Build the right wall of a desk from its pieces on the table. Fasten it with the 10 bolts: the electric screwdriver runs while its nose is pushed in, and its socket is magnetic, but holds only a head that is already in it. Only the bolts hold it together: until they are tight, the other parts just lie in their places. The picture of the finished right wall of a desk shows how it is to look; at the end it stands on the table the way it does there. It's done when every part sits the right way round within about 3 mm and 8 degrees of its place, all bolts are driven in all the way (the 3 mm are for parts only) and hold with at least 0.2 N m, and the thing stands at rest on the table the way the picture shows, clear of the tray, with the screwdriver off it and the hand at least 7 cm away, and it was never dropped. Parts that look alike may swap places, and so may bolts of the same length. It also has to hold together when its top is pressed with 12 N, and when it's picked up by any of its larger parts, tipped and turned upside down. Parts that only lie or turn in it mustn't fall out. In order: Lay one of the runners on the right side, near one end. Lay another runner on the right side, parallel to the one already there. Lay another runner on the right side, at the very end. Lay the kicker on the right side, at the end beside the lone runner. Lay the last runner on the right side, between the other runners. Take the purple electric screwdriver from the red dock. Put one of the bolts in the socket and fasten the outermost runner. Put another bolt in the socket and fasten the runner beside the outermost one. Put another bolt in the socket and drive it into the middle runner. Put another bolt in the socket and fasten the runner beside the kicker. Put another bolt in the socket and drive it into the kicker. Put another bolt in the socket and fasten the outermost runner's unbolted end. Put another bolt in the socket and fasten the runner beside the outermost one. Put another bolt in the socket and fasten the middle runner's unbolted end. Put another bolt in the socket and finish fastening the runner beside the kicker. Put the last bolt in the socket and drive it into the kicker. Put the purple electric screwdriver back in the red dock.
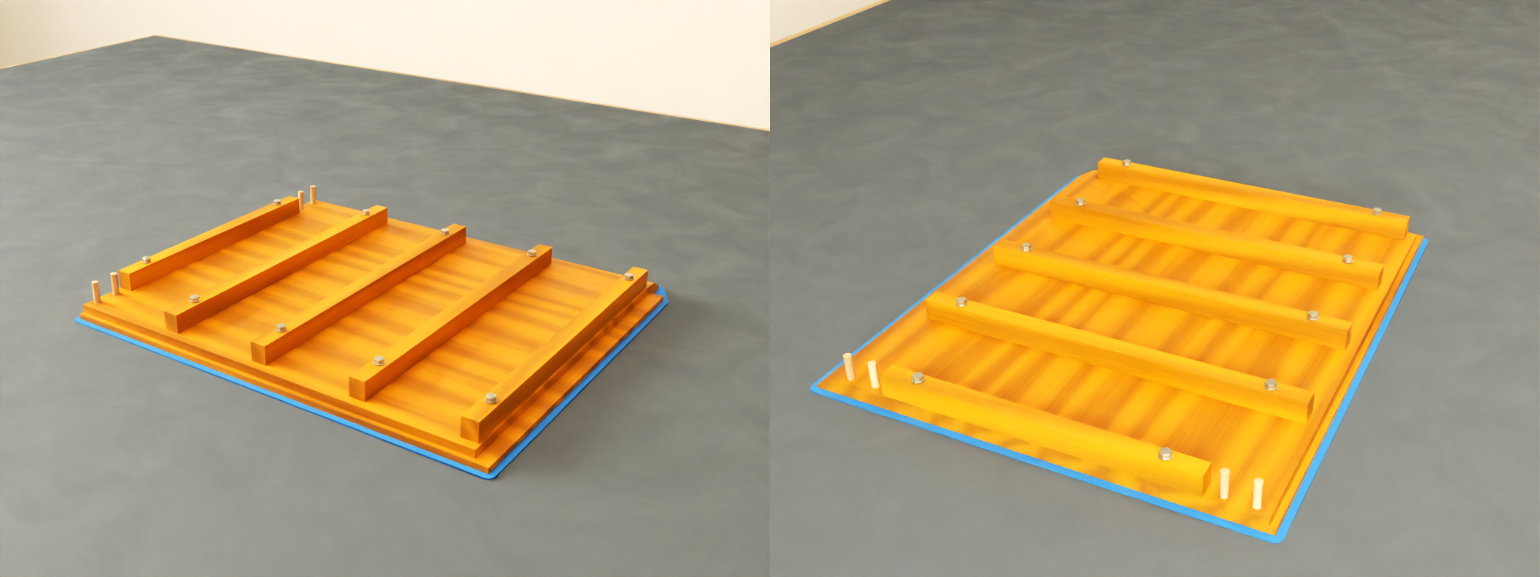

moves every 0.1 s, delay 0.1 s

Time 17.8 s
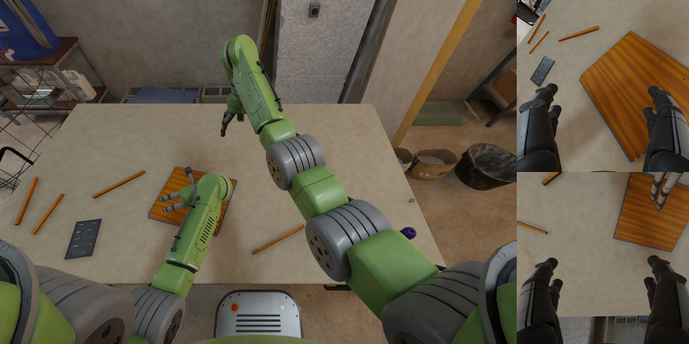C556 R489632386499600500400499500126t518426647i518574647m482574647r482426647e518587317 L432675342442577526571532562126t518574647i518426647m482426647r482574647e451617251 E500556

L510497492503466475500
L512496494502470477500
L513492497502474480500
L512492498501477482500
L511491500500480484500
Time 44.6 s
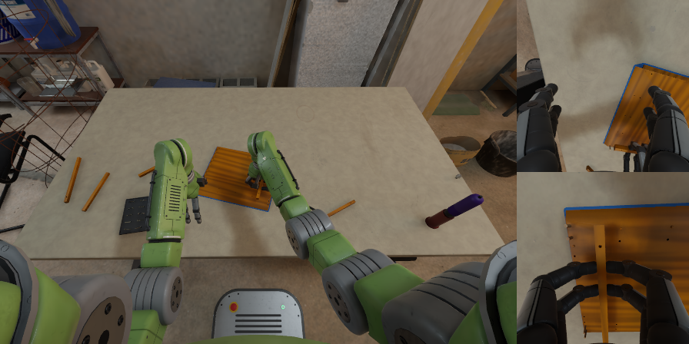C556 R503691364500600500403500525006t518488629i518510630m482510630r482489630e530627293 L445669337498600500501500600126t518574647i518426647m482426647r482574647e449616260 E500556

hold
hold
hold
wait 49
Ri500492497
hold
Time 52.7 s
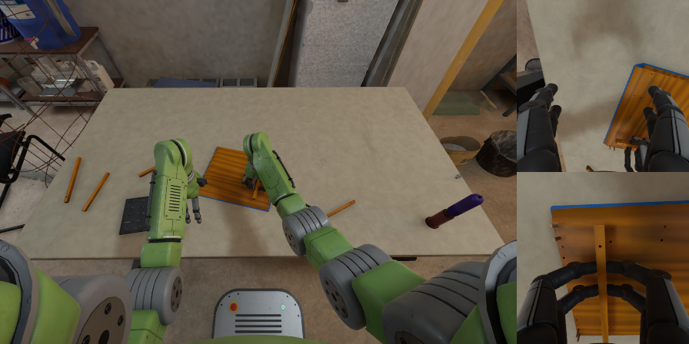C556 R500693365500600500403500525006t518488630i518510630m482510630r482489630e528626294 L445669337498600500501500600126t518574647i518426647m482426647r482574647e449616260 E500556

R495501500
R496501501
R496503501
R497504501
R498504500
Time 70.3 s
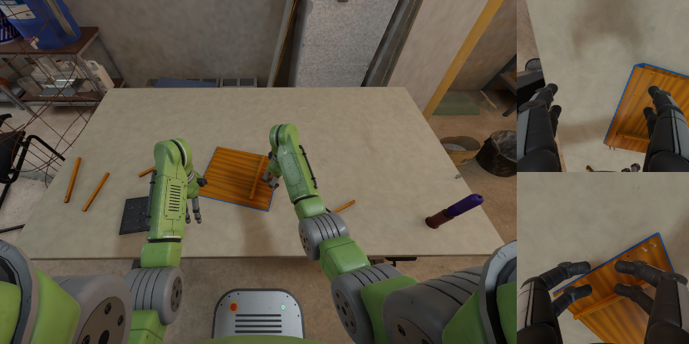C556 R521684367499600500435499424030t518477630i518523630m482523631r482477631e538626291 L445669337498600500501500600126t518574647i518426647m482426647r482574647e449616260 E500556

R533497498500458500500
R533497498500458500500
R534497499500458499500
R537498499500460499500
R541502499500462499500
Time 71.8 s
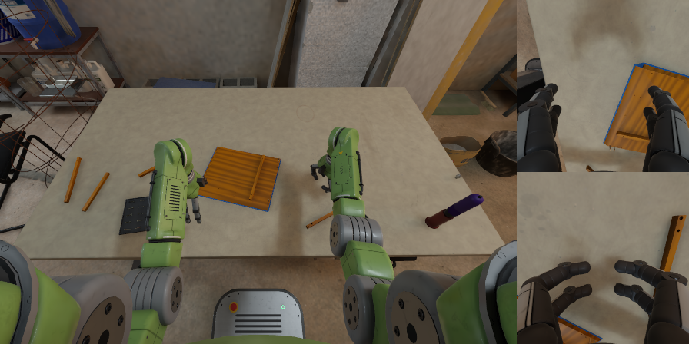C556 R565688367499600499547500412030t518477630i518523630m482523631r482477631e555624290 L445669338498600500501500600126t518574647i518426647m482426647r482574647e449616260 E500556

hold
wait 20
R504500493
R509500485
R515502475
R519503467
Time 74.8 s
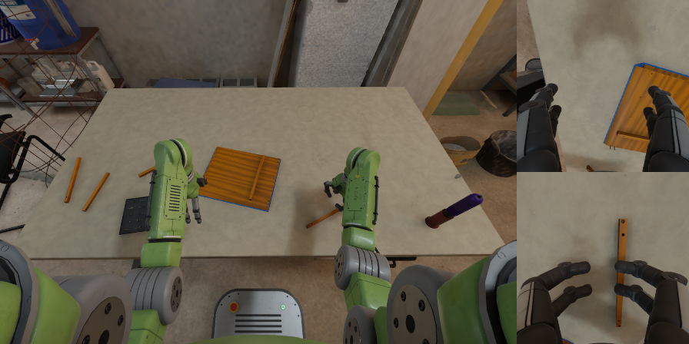C556 R576691347499600500546500411030t518477630i518523630m482523631r482477631e556631271 L445669338498600500501500600126t518574647i518426647m482426647r482574647e449616260 E500556

R505518491
R501514497
hold
hold
hold
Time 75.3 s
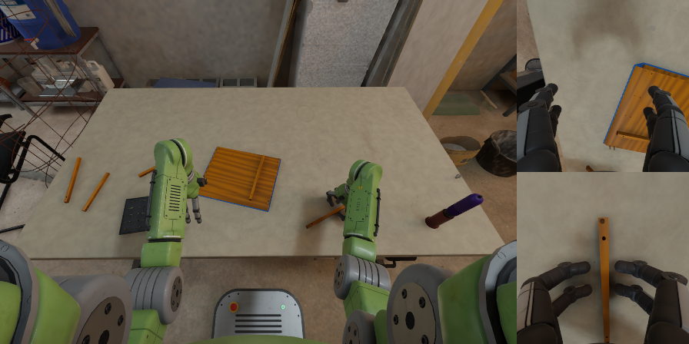C556 R579698342499600499546500411030t518477630i518523630m482523631r482477631e555633268 L445669338498600500501500600126t518574647i518426647m482426647r482574647e449616260 E500556

hold
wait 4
R500501499
R501504499
R501504499
R500503499
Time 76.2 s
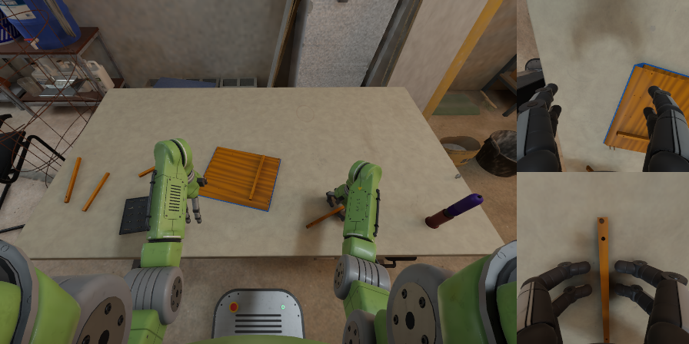C556 R579699342499600499546500411030t518477630i518523630m482523631r482477631e555633268 L445669338498600500501500600126t518574647i518426647m482426647r482574647e449616260 E500556

hold
R499501499t500503501i500499500m500498500r500501500
Rt500506501i500495500m500495500r500505500
R500500499
Ri500495500m500495500r500505500
Rt500499499i500498499m500498499r500502499
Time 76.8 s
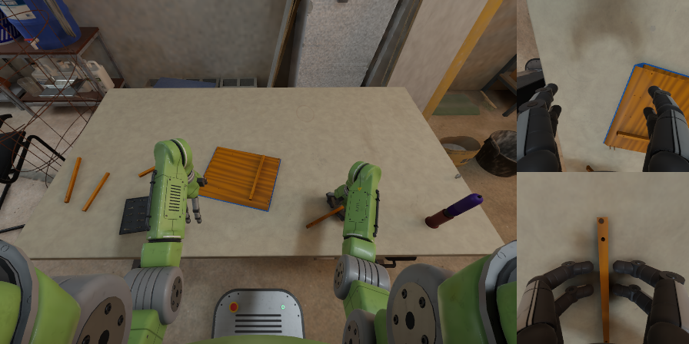C556 R579699342499600499546500411022t518482631i518520630m482520631r482480631e555633268 L445669338498600500501500600126t518574647i518426647m482426647r482574647e449616260 E500556

Rt500502498i500495497m500494497r500506497
Rt500505497i500491495m500491495r500509495
Rt500506497i500491496m500491496r500509496
Rt500505499i500493498m500493498r500507498
Rt500504500i500495500m500494499r500506499
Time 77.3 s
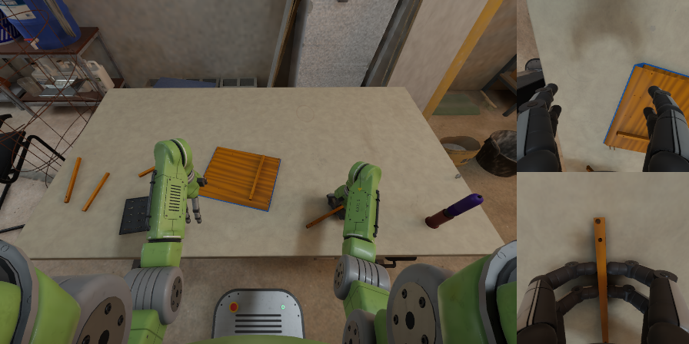C556 R579699342499600499546500411009t518487628i518511626m482512627r482488627e555633268 L445669338498600500501500600126t518574647i518426647m482426647r482574647e449616260 E500556

hold
R499500499t500503499
Rt500503498i500495497m500494497r500506497
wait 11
Rt500502499
hold
hold
hold
hold
hold
hold
hold
hold
hold
hold
Rm500493496
hold
hold
Lt500499500i500501500m500501500r500499500
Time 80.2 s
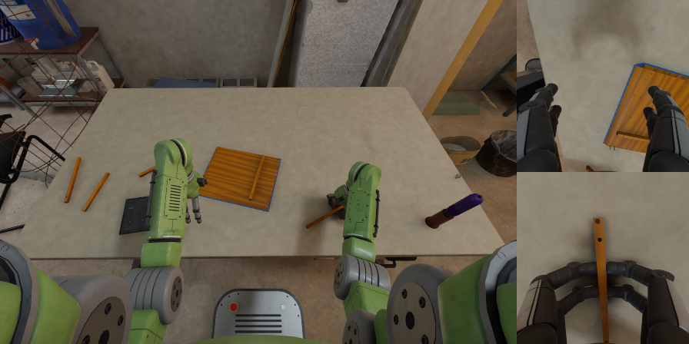C556 R579699342499600499546500411007t518488629i518510628m482511628r482489628e555633268 L445669338498600500501500600126t518574647i518426647m482426647r482574647e449616260 E500556

R499492500 L504499501t500498501i500502501m500502501r500498501
R499479500 L510498504499500500500t500490503i500515504m500515504r500485504
R495466501500503499500 L514497507498500500500t500481505i500529506m500529506r500471506
R488461501499506499500 L514497507498500500500t500473504i500542504m500542504r500458504
R474467506500510500500 L514496507498500500500t500477502i500535501m500535501r500465501
R460479511501515500500 L513496507498500500500t500480499i500530496m500530496r500470496
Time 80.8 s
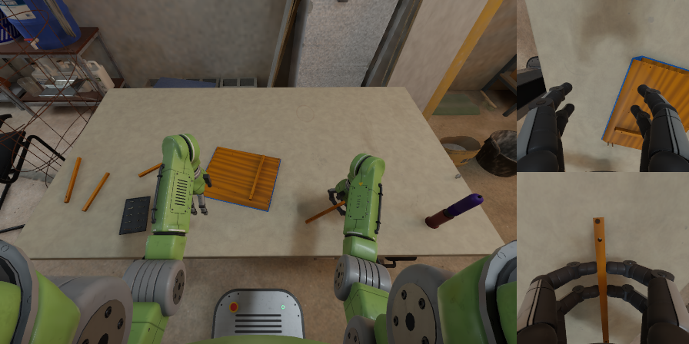C556 R577688342500600499543499410007t518488629i518510628m482511628r482489628e554631267 L450668340498600498501502600086t518555651i518453652m482453652r482547652e449615264 E500556

R452488512504518501500 L514497508498500500500t500489497i500514495m500514495r500486495
R451491510509517502500 L515498509498500499500t500520495i500474495m500474495r500526495
R453492507515515503500 L515498509t500520496
R457492505520512504500 L515497508499500500500t500512497
R462493504523509504500 L515497507498500500500
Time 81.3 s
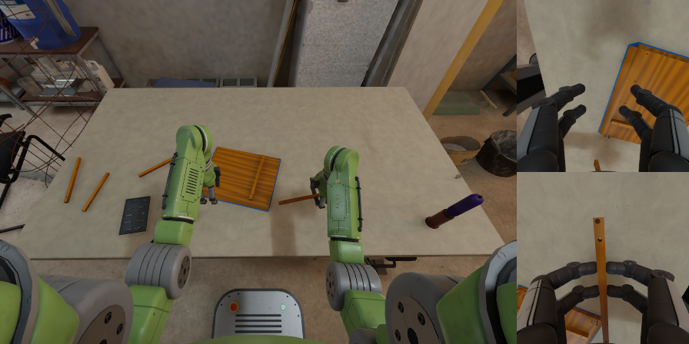C556 R554680348500599512516512402007t518488629i518510628m482511628r482489628e549633263 L457667345498600494501506600079t518553648i518458648m482458648r482542648e452614271 E500556

R467494505523506503500 L514497507t500494500i500501500m500501500r500499500
R471496506523504502500 L514498508498500500500t500491500i500505500m500505500r500495500
R474497506524502502500 L514497508i500506500m500506500r500494500
R476498506524501502500 L514497508498500499500t500496500i500505500m500505500r500495500
R477497505524501501500 L514498507t500499500i500506497m500506497r500494497
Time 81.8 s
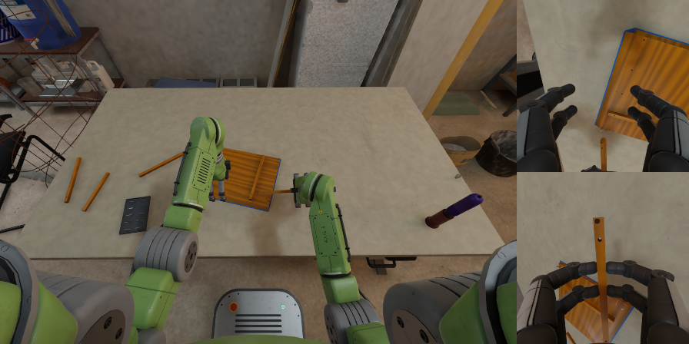C556 R537677352500587550504550413007t518488629i518510628m482511628r482489628e548639245 L465666349498599490501510599077t518546647i518452647m482452647r482548647e454612279 E500556

R478496504524501501500 L514498508499500500500t500494493i500505496m500505496r500495496
R478496503525501501500 L513499508498500500500t500492491i500506493m500506493r500494493
R478496503525500501500 L514498509t500491489i500507490m500507490r500493490
R477497504524500501500 L515497509499500500500
R476497505524500501500 L515497508498500500500t500492492i500508491m500508491r500492491
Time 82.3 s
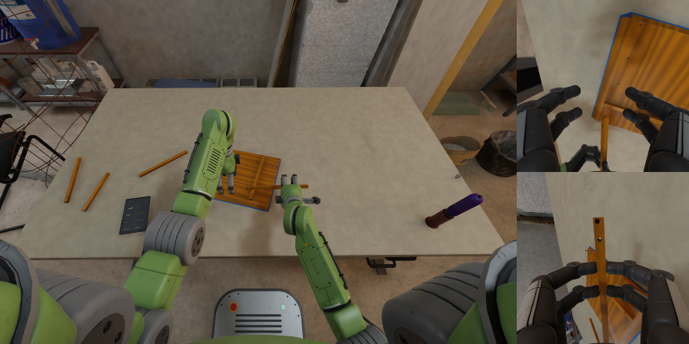C556 R526675356501559581502581441007t518488629i518510628m482511628r482489628e554641233 L472666354498599486501514599058t518537638i518462639m482462639r482538639e458610286 E500556

R475498505524500501500 L515497508t500493495i500505495m500505495r500495495
R476498504522500501500 L514497508498500499500i500509497m500509497r500491497
R479498504519500501500 L513497507t500497499i500503499m500503499r500497499
R486498503513500501500m500494497 L510497505499500500500t500497500i500506500m500506500r500494500
Lt500497501i500501500m500501500r500499500
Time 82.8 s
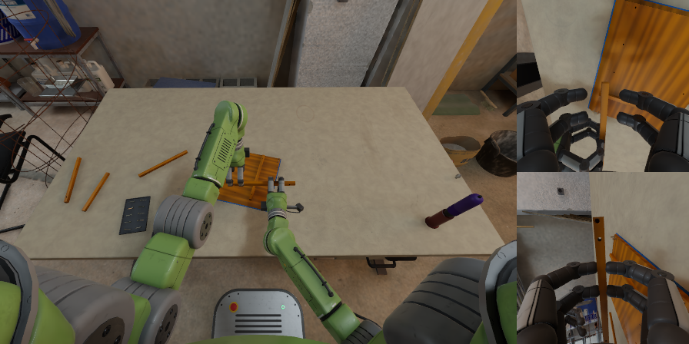C556 R514673358501524597501597476007t518488629i518510628m482511628r482489628e556644235 L480664358498598483501517598039t518528630i518473631m482473631r482527631e461606294 E500556

Lt500502503i500509497m500509497r500491497
Lt500498500i500502500m500502500r500498500
hold
hold
hold
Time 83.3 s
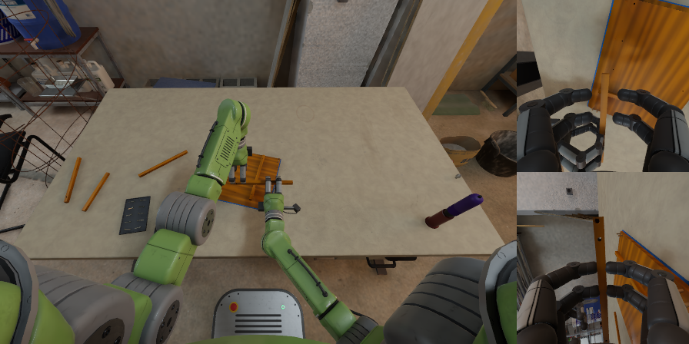C556 R513672359501519598500598481007t518488629i518510628m482511628r482489628e555644236 L481664359498598482501518598031t518525631i518478630m482478630r482522630e462606295 E500556

Li500499500m500499500r500501500
hold
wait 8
Rt500502500
hold
Rt500502499i500495497
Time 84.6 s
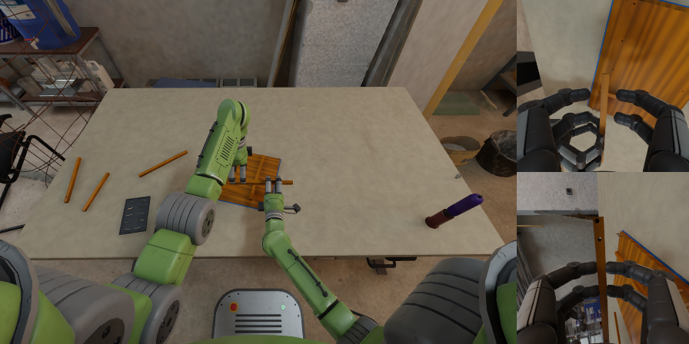C556 R513672359501519598500598481007t518487629i518510628m482511628r482489628e555644236 L481664359498598482501518598032t518524631i518476631m482476631r482524631e462606295 E500556

hold
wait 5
L500500499
L504504498500500499500
L509510497500501498500
L511517497501501498500
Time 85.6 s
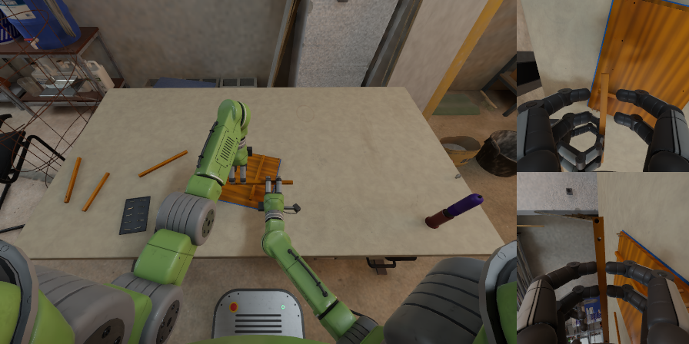C556 R513672359501519598500598481007t518487629i518510628m482511628r482489628e555644236 L482665359498598482501518598032t518524631i518476631m482476631r482524631e462606295 E500556

L510522496501501498500
L506521496
L502517497500500499500
L500510498
hold
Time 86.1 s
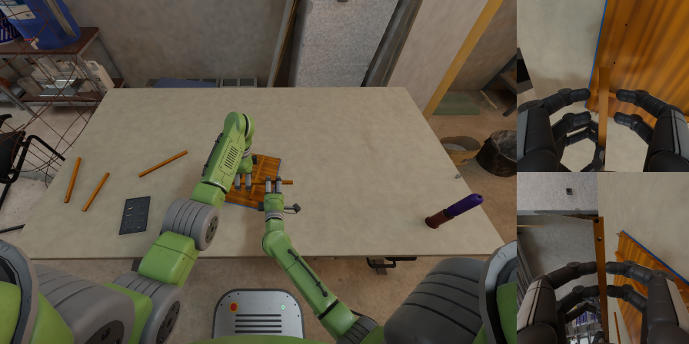C556 R513672359501519598500598481007t518487629i518510628m482511628r482489628e555644236 L486675358501598482503518598032t518524631i518476631m482476631r482524631e463612294 E500556

hold
hold
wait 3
Lt500495500i500505500m500505500r500495500
hold
Lt500495500i500505500m500505500r500495500
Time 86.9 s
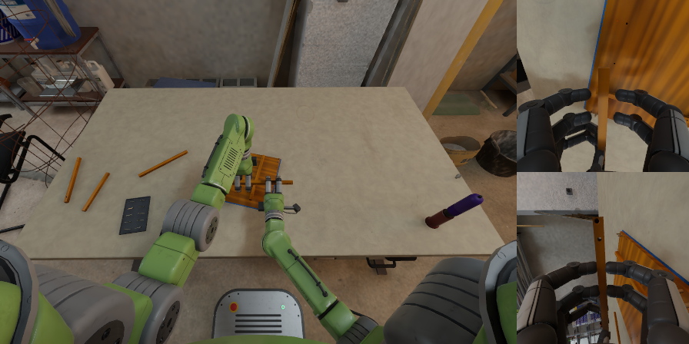C556 R513672359501519598500598481007t518487629i518510628m482511628r482489628e555644236 L486676357501598482503518598027t518522631i518478631m482478631r482522631e463613293 E500556

Lt500497500i500504500m500504500r500496500
hold
Lt500502499i500501499m500501499r500499499
Lt500499499i500505498m500505498r500495498
Lt500496498i500509496m500509496r500491496
Li500508497m500508497r500492497
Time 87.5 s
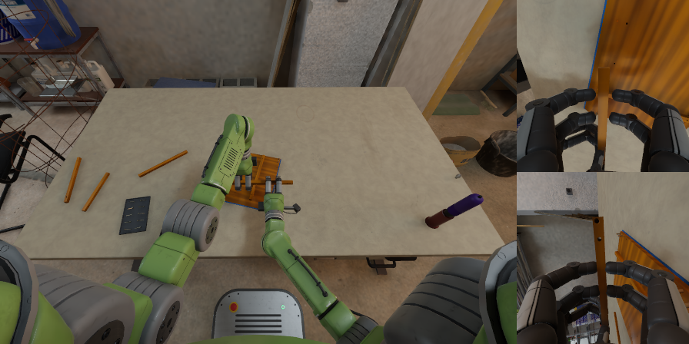C556 R513672359501519598500598481007t518487629i518510628m482511628r482489628e555644236 L486676357501598482503518598019t518519630i518483630m482483630r482517630e463613293 E500556

Lt500495498i500508497m500508497r500492497
Lt500496498i500507497m500507497
Lr500492496
hold
Lt500498499
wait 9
Rt500501499i500497498m500497498r500504498
Rt500501500i500499500m500499500r500501500
Rt500499500i500501500m500501500r500499500
Rt500498500i500502500m500502500r500498500
Rt500497500i500502500m500502500r500498500
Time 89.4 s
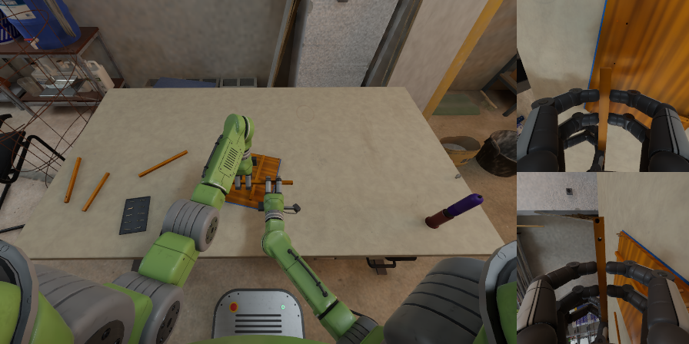C556 R513672359501519598500598481008t518487629i518511628m482512628r482488629e555644236 L486676358501598482503518598009t518514629i518489628m482489629r482513629e463613293 E500556

Rt500497500i500503500m500503500r500497500
Rt500492501i500509501m500508501r500492501
Rt500492502i500510502m500509502r500491502
Rt500494501m500508501
Ri500505502m500505501r500496501
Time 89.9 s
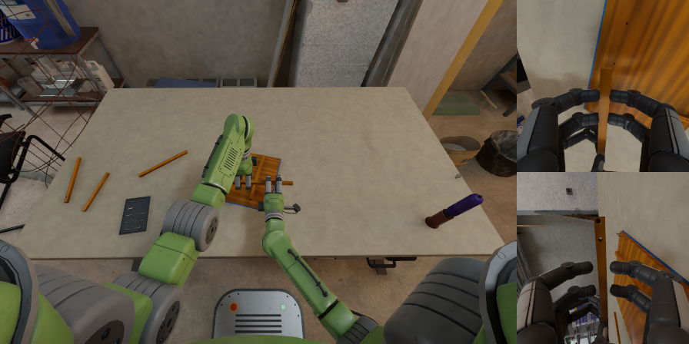C556 R513672359501519598500598481024t518479630i518519629m482519629r482481629e555644236 L486676357501598482503518598009t518514629i518489628m482489629r482513629e463613293 E500556

Rt500499500
hold
Rr500499500
hold
R500499497
R500499493 Lm500507496
R500497487
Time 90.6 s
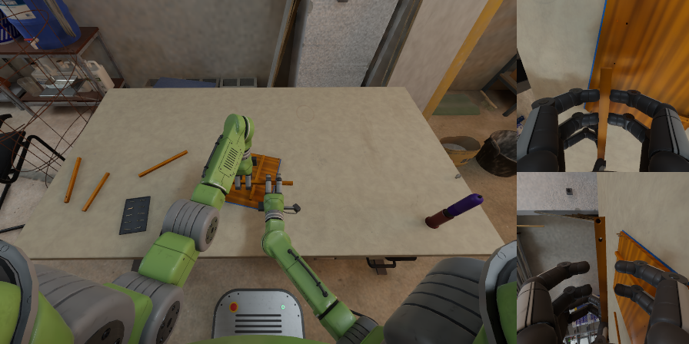C556 R513672358501519598500598481032t518476631i518523631m482524630r482476630e556644236 L486676357501598482503518598009t518514629i518489628m482489629r482513629e463613293 E500556

R501495480
R504493476500500500500 L500499498504500500500
R510493475498500500500 L500499498511500500500
R513493481493500500500 L500499497517500500500
R511493490485500500500 L500498497521499500500
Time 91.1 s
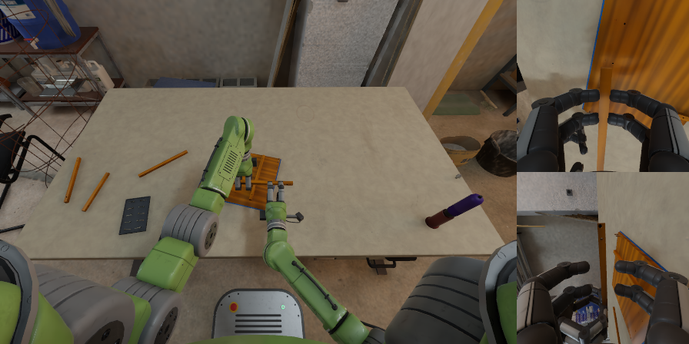C556 R515670349501521598500598479032t518476631i518523631m482524630r482476630e562642229 L486676357501599489503511599009t518514629i518489628m482489629r482513629e462615289 E500556

R506493499479500500500 L500498497522499500500
R501493504476500500500 L500499497522500500500i500505497
R499494507475500500500 L500499499523500500500
R498493508475500500500 L499500499523499500500
R498493507475500499500 L499500498522499500500
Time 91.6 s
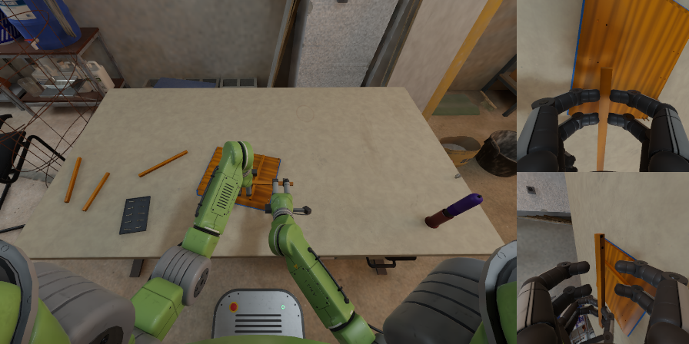C556 R518668349501553585499585447032t518476631i518524631m482524630r482476630e559640230 L486675358501596528502472596009t518514629i518489628m482489629r482513629e458627269 E500556

R498493507476499499500 L500500498522500500500
R499494508476499500500 L500500498523500500500
R499494508475500500500 L500500498523499500500
R499494509475500500500 L500500498523499500500
R500494509475500499500 L499500499523499501500r500492496
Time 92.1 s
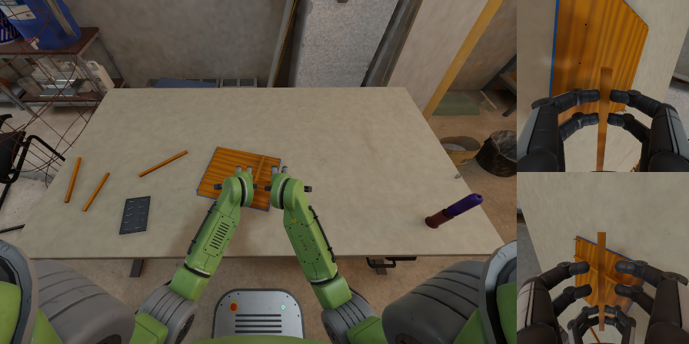C556 R517666353500584554500554416032t518476631i518524631m482524630r482476630e547638250 L486674359500577563501437577009t518514629i518489628m482489629r482513629e451634250 E500556

R501495509475500499500 L499501499523500501500
R500495509475500500500 L500501499523500500500
R500495509475501500500 L500502498523500500500
R500495509475501500500 L500501499523499500500
R500496509477500500500 L501501500523499500500
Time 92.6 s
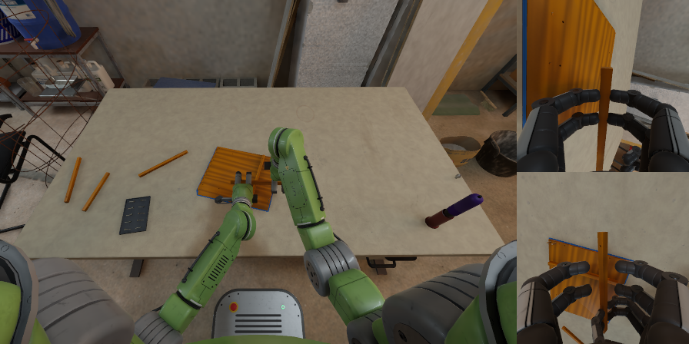C556 R517665357500599513500513401032t518476631i518524631m482524630r482476630e539627277 L486673359499546589501411546009t518514629i518489628m482489629r482513629e444639238 E500556

R501497508479500500500 L501501500521500500500i500505498
R501498505484500500500 L501501500516500501500
R501498501492500500500 L501500500509500500500
hold
hold
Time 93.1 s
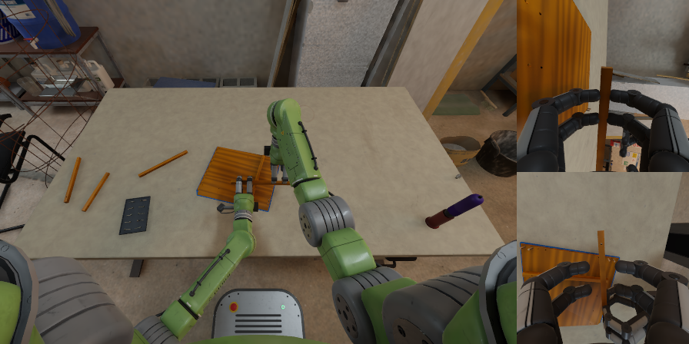C556 R517664359499598481500481402032t518476631i518524631m482524630r482476630e536613295 L486673359499518598501402518009t518514629i518489628m482489629r482513629e443643236 E500556

hold
L500499499
hold
hold
hold
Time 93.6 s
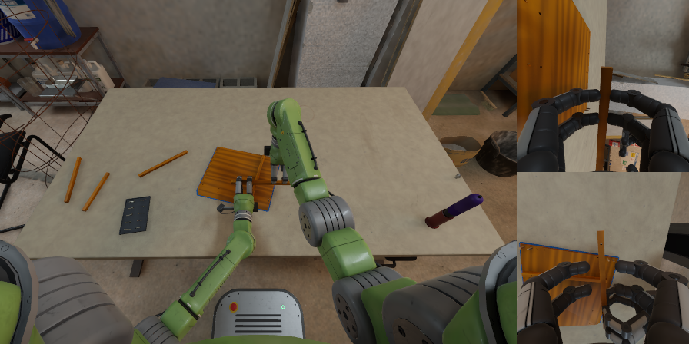C556 R517663360499598481500481402032t518476631i518524631m482524630r482476630e536613295 L486673359499517598500401517009t518514629i518489628m482489629r482513629e443643237 E500556

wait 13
Lt500498499
hold
hold
R497505498500501501500
R492512496500502502500e499504497
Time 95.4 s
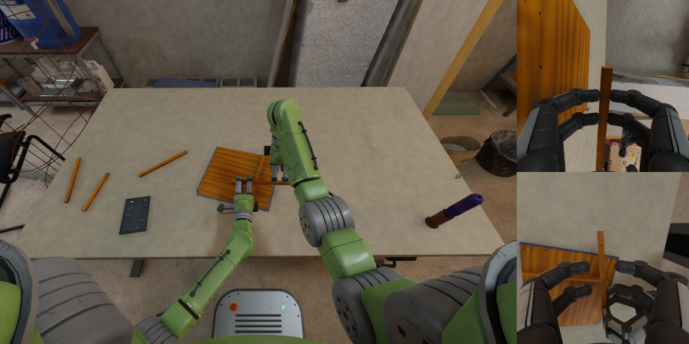C556 R517663360499598481500481402032t518476631i518524631m482524630r482476630e536613295 L486673359499517598500402517009t518515629i518490628m482489629r482513629e443643237 E500556

R490518494500502502500
R491521493500502502500
R494521494501501502500
R497517495
R499510497
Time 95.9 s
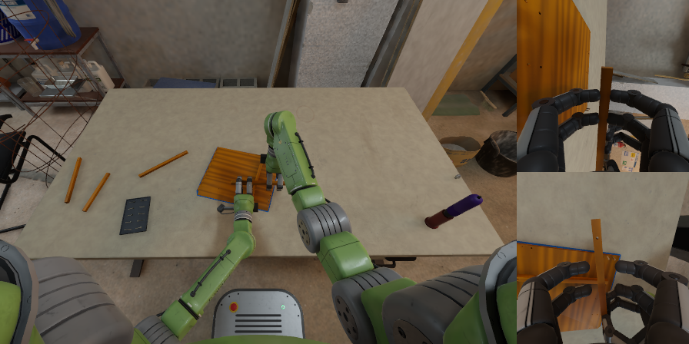C556 R513673357496598481498481402032t518476631i518524631m482524630r482476630e535618293 L486673359499517598500402517009t518515629i518490628m482489629r482513629e443643237 E500556

R500503498
R500500499
hold
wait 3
Rt500506500i500495500m500495500r500505500
hold
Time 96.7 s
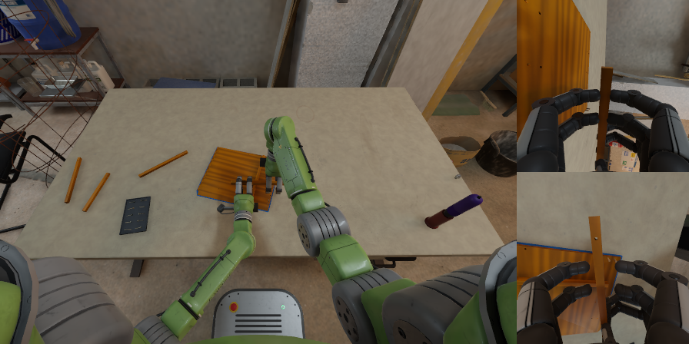C556 R513676357496598482498481402032t518476631i518524631m482524630r482476630e536620292 L486673359499517598500402517009t518515629i518490628m482489629r482513629e443643237 E500556

Ri500495500
Rt500502500i500496500m500496500r500504500
Rt500502500
Rt500499499i500497499m500497499r500503499
Rt500502498i500493497m500494497r500507497
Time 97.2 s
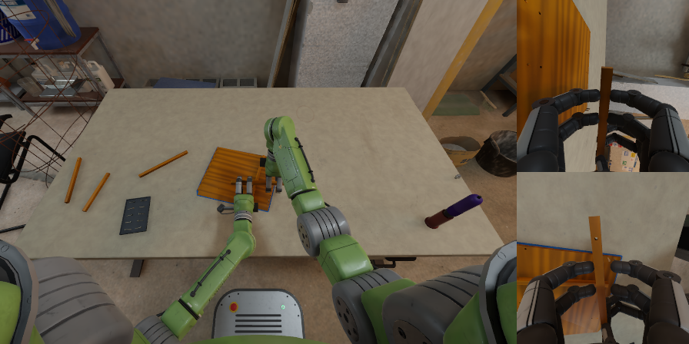C556 R513676357496598482498481402019t518482631i518517631m482518630r482482630e536620292 L486673359499517598500402517009t518515629i518490628m482489629r482513629e443643237 E500556

Rt500505497i500490495m500490495r500510495
Rt500505498i500493497m500493497r500507497
Rt500504499i500494498m500494499r500506498 Lm500507496
hold
Rt500502499m500496498r500506497
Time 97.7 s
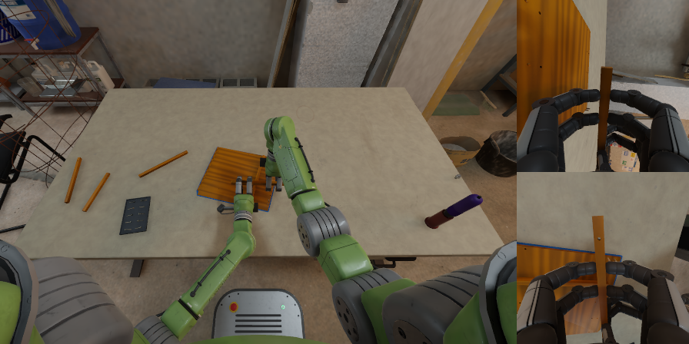C556 R513676357496598482498481402007t518486629i518510628m482511628r482488628e536620292 L486673359499517598500402517009t518515629i518489629m482489628r482513629e443643237 E500556

hold
hold
Rm500496498
hold
hold
hold
Li500505497
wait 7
Ri500496497
hold
hold
Ri500496498
L500499499500500501500
hold
hold
hold
L500500500t500499499i500503498m500504498r500496498
Lt500499500i500501500m500501500r500499500
Lt500501500i500499500m500499500r500501500
Lt500502500i500498500m500498500r500501500
Lt500503500i500498500m500498500r500502500
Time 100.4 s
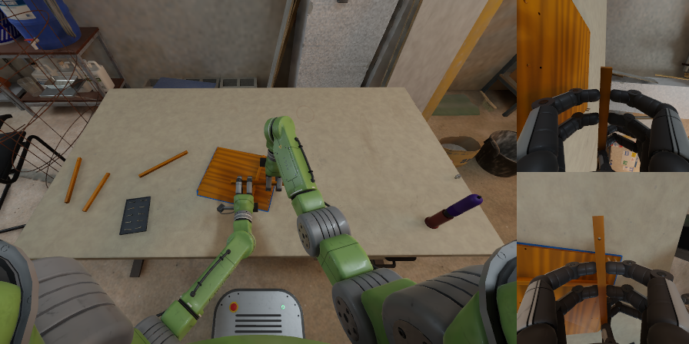C556 R513676357496598482498481402007t518487628i518510628m482510628r482488628e536620292 L486673359499517598501402517011t518516629i518488629m482488629r482514629e443643237 E500556

Lt500503500i500497500m500497500r500503500
Lt500507501i500490501m500491501r500509501
Rm500495497 Li500490501m500491501r500508501
Li500492501m500492501
Li500496501m500496501
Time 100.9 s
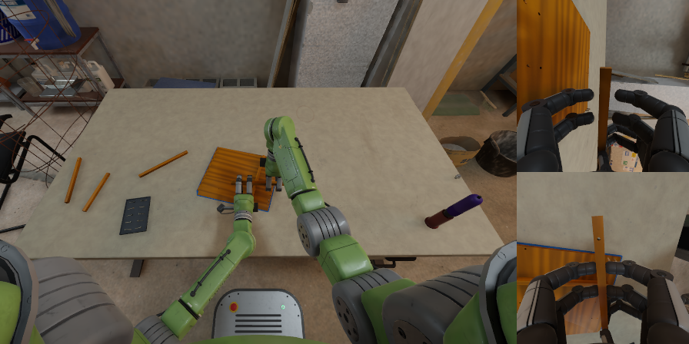C556 R513676357496598482498481402007t518487628i518510628m482511628r482488628e536620292 L486673359499517598501402517028t518523630i518479630m482479630r482522630e443643237 E500556

hold
hold
Rt500501500 L500499496
L500498492
L499497485
L499495478
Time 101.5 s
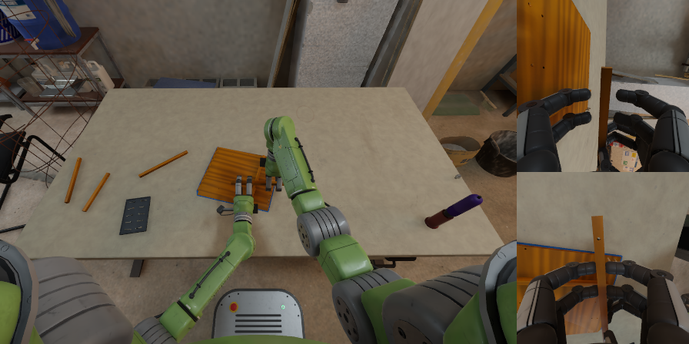C556 R513676357496598482498481402007t518486629i518510628m482511628r482488628e536620292 L486673357499517598501402517031t518524630i518477630m482477630r482523630e442642236 E500556

R502499500500504499500t500502499 L496495473
R506498501501512498500 L490496473499500500500
R510498502501519497500 L482497477494500500500
R512498502501523496500 L477497483485499500500
R512498502502525496500 L476495489479499500500
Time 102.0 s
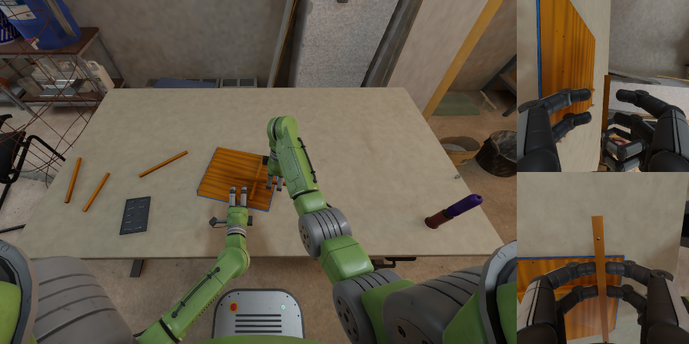C556 R516676358495598483478483404007t518486629i518510628m482511628r482488628e537621292 L480671345499524597501403524031t518524630i518477630m482477630r482524630e433639228 E500556

R512497502502526496500 L478494494477500500500
R513497503502526496500 L479494496476500500500
R513497504502526496500 L480494496476500500500
R513498503501526496500 L480495497476500500500
R513498502502526496500 L479497497475501500500
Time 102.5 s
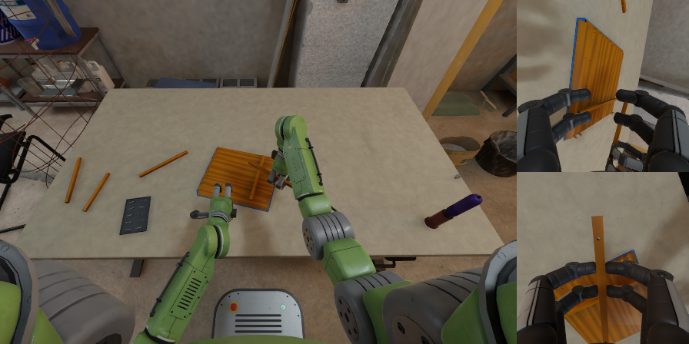C556 R523675360496599488436489424007t518486629i518510628m482511628r482488628e539623291 L468670342498561579501421561031t518524630i518477630m482477630r482524630e437632221 E500556

R513497503502526497500 L478498497475501500500
R513498502502526497500 L478498497476500500500
R512497503502526497500 L478498497476500501500
R512498503502526497500 L478498496475500501500e511488542
R513498504502526498500 L477497496475500501500
